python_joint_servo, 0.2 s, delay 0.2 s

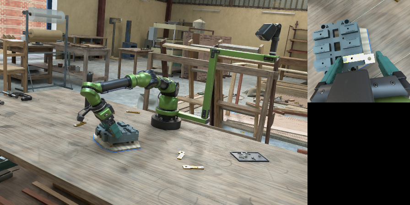R joints -14 71 -53 44 -10 151 123, 482 11 82, -50 22 -84, 41 91 -1, 94. Camera 1481 820 532, -83 -51 -23, -54 83 10
arm.servo_j([-0.239, 1.247, -0.921, 0.764, -0.177, 2.628, 2.138])
arm.gripper.move(0.094)

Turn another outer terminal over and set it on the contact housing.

arm.servo_j([-0.223, 1.235, -0.899, 0.741, -0.224, 2.661, 2.125])
